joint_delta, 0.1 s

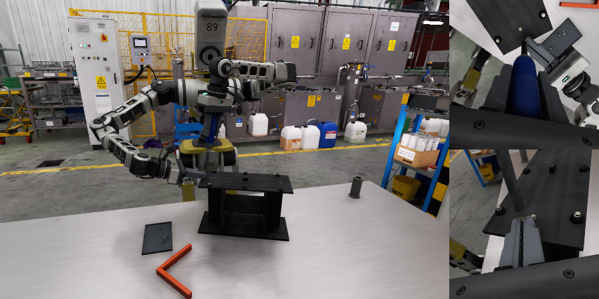R joints 54 50 -72 87 144 -57 88, 441 -91 203, -8 95 -30, 100 8 0, 2. L joints 107 8 -91 80 110 -85 103, 438 -57 356, 0 -16 -99, 50 -85 14, 29. Torso joints 452. Base. Camera 1197 -186 570, -92 21 -34, 22 97 1

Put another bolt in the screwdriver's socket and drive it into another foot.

R501500497499496501503498 L501499495498502505498471 B500500500
